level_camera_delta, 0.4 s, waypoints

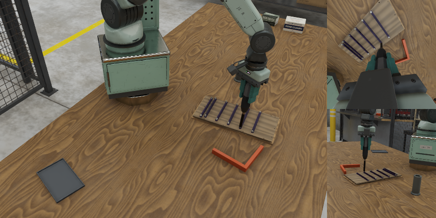R 298 641 830, 0 100 0, 58 0 -82, 30. Camera 809, 1 65 76, 100 -1 0

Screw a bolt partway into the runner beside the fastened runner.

R500503500500500500470
